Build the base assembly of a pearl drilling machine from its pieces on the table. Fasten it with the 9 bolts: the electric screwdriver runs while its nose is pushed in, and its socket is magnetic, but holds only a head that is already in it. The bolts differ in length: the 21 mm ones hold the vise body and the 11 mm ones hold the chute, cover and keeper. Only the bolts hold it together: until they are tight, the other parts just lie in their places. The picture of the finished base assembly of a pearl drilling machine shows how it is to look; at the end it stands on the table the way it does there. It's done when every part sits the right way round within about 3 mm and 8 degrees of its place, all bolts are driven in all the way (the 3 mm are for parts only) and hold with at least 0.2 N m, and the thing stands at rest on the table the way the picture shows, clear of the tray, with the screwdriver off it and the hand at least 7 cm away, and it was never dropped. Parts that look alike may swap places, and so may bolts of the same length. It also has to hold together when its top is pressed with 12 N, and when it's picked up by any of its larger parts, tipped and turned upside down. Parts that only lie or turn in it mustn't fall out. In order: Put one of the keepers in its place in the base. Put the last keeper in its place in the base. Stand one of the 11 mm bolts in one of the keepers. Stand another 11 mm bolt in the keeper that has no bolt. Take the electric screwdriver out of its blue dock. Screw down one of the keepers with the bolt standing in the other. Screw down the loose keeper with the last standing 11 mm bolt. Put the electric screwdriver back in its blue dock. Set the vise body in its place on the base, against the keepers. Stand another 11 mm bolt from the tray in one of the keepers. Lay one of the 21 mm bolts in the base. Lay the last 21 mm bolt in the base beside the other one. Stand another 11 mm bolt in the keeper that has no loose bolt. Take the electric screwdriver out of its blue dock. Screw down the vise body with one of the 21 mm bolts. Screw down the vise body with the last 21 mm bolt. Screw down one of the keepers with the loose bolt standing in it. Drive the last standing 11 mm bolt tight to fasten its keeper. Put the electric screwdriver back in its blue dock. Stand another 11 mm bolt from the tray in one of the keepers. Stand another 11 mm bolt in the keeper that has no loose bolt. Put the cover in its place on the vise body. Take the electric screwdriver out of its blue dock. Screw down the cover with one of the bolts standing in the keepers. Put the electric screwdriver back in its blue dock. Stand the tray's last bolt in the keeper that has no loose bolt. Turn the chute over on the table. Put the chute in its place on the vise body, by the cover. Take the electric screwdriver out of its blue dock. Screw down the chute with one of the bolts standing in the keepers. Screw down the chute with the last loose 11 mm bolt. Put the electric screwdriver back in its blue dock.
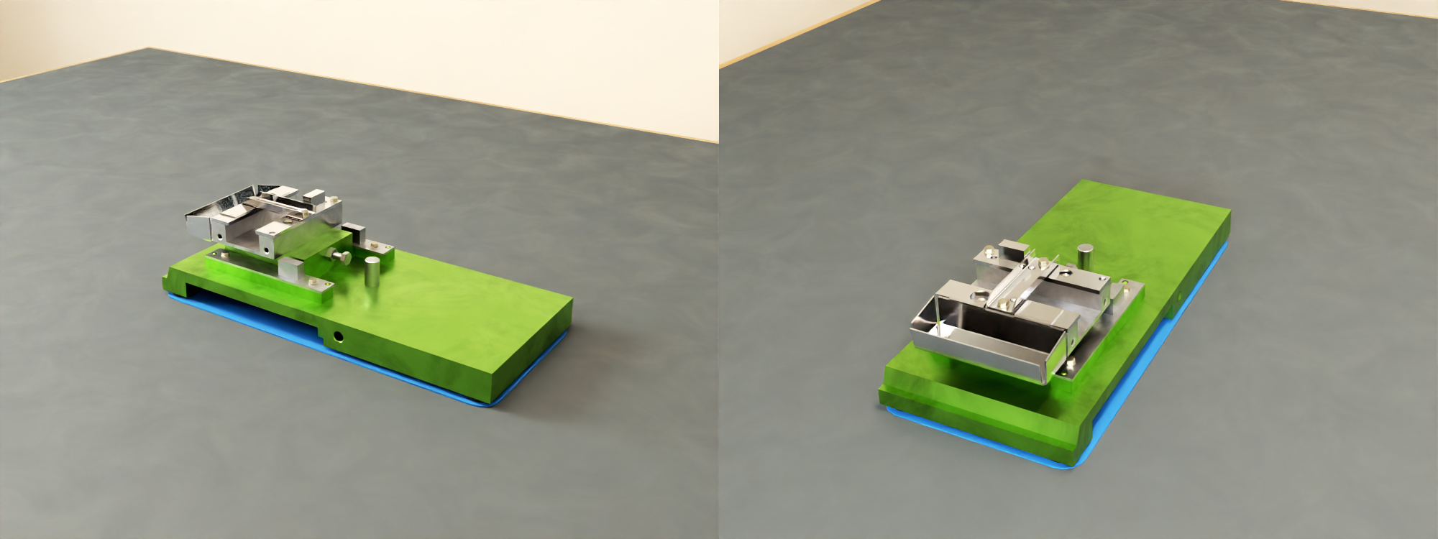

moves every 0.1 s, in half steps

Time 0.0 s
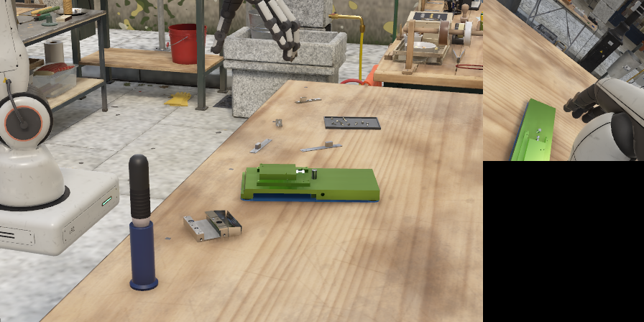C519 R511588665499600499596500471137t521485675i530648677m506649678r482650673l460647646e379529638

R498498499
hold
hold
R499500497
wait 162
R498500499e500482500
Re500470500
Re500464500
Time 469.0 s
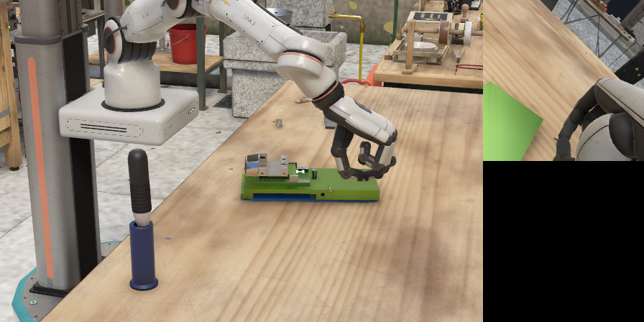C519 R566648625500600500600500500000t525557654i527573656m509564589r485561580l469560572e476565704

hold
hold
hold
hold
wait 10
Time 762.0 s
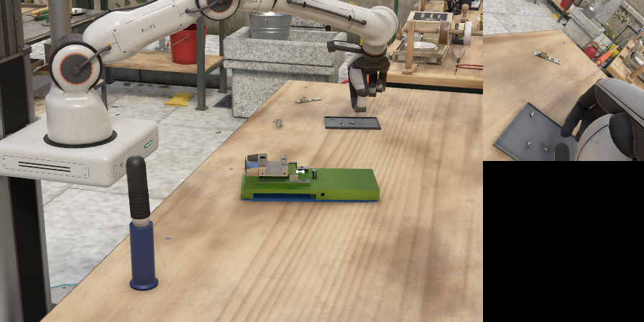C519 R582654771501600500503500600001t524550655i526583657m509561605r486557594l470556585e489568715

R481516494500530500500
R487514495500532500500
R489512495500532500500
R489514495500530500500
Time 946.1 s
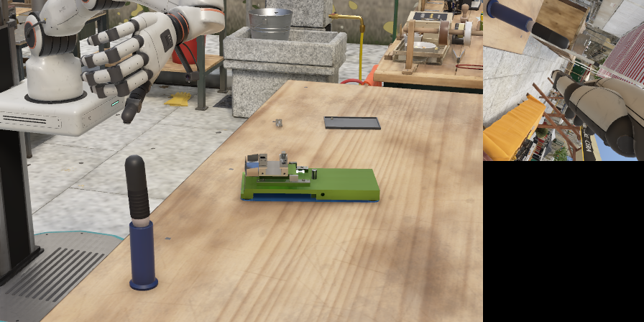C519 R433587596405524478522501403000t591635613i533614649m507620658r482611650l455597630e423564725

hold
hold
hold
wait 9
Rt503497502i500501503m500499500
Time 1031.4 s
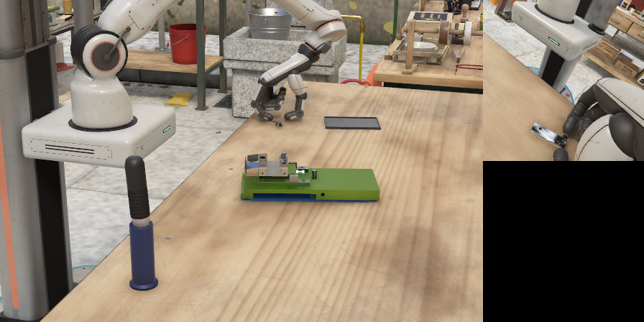C519 R530663776500598480400500502014t524542654i525591656m509562605r486557594l469555585e482549757

R497504497
R497504497
R496504498
R498498499
Rt501500501
hold
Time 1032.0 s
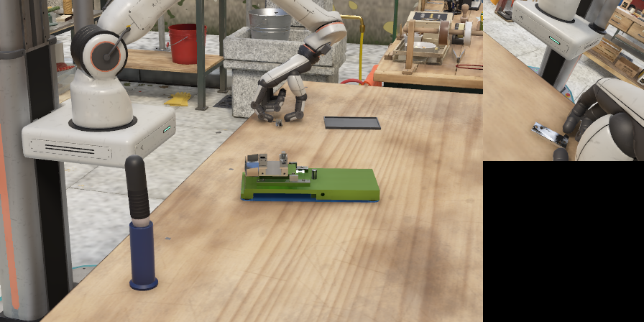C519 R530664776500598480400500502014t525542654i525591656m509562605r486557594l469555585e482549757

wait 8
Rt500500501
hold
hold
hold
Rt499500500
hold
Rt499503500i500497500
R496498498t500505500i500495500
hold
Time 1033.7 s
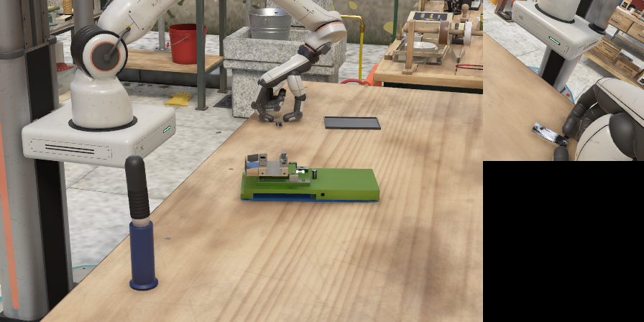C519 R530663776500598480400500502008t524545655i525588657m509561605r486557594l469555585e482549757

Ri501495500
Rt500502500i500495500
Rt500502500i501495500
Rt500503500i501495500
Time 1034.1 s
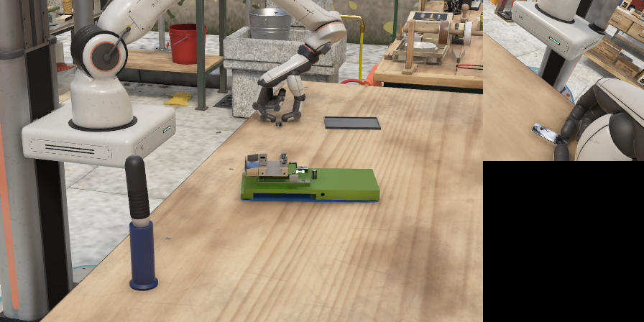C519 R530663776500598480400500502003t524548655i526583657m509561605r486557594l469555585e482549757

Rt500504500i501495500
Rt500499500i500499500
Rt500500499i500499499m500500499r500500499l501501499
Rm500500498r500500498l501501498
Rt500502499i500498499m500500497r500500497l501501497
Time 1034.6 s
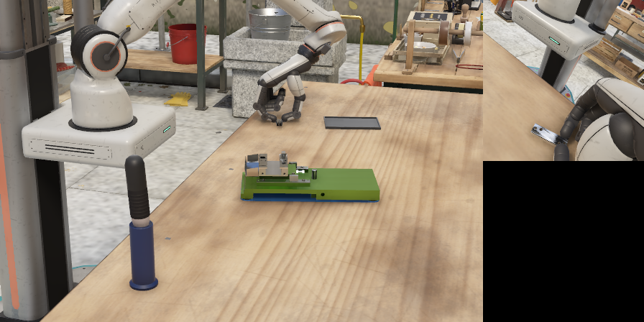C519 R530663776500598480400500502002t524548655i526581657m509562603r486557592l470556583e482549757

Rl500500498
hold
R498498499m500500499
Rr500501499
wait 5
R498490499504500500500
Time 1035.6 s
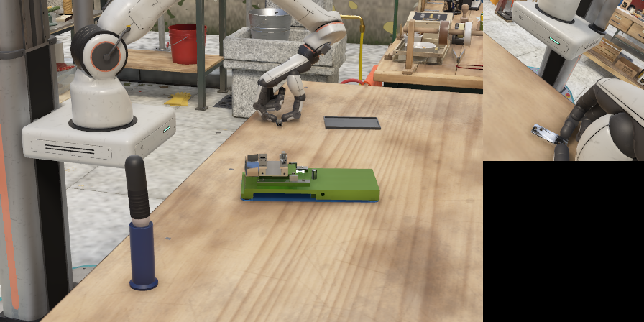C519 R530663776500598480400500502002t524548655i526581657m509562602r486558590l470556582e482549757

R498476499509500499500
R499466497513500499500
R499466497515500500500
R498470495515500500500
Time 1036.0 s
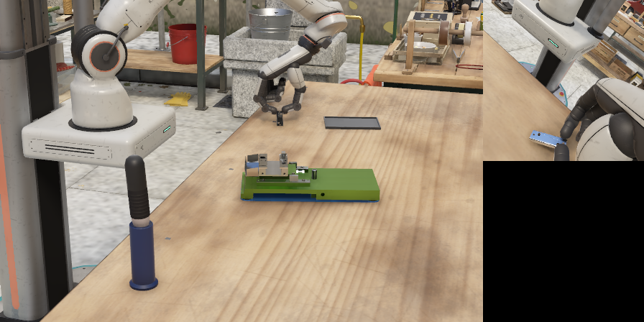C519 R530657776500600491400501502002t524548655i526581657m509562601r486558590l470556582e479544754

R497472492515500500500
R498474495515500500500
R500476496514500502500
R500478494514500502500
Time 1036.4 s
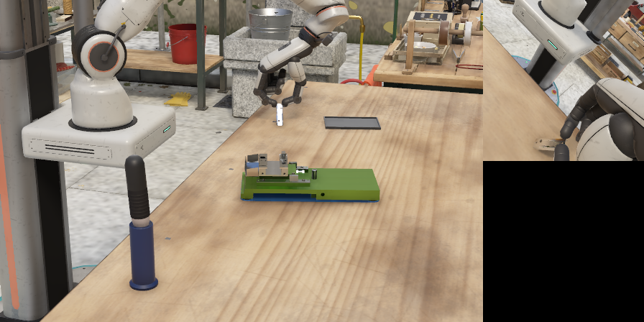C519 R530652776500600502400500501002t524548655i526581657m509562601r486558590l470556582e477540750

R500480496515500500500
R498484495515502500500
R498488495515500500500
R498492495511500500500
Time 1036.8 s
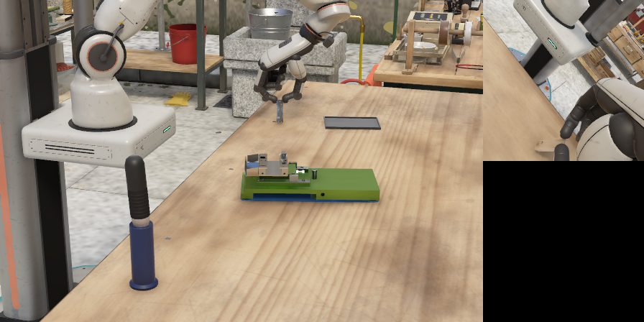C519 R530649776501599513400500502002t524548655i526581657m509562601r486558590l470556582e475537746

R499494497
hold
hold
hold
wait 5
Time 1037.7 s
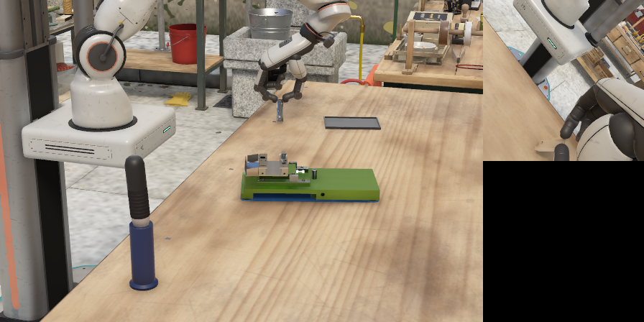C519 R530649776501599514400500502002t524548655i526581657m509562601r486558590l470556582e475537745

R497498497504500500500t501503499i501497499l500500499
R498498495518500499500t501504499m500500496r499501497l500501497
R497498492530500500500i501496498r499500496l501501497
R498500490535500500500t500505498i500496498m500500496r500500496l501501497
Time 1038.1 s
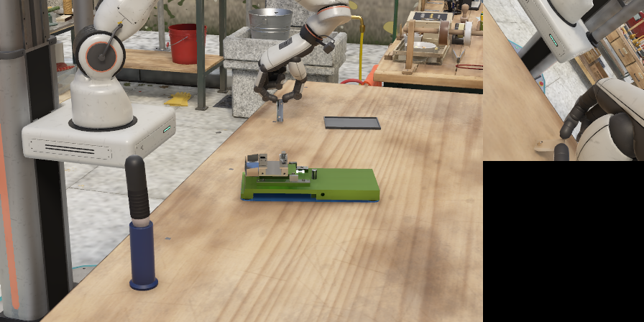C519 R530649776501597526400500502002t525549655i526581657m509562598r486558587l469557579e474536742

R497504492535500500500m500500496r500501496l501501497
R499504493535500500500m500500496r500501496l500501497
R499502491535500500500t501505498m500501496l500501497
R498502490535500500500r500501498
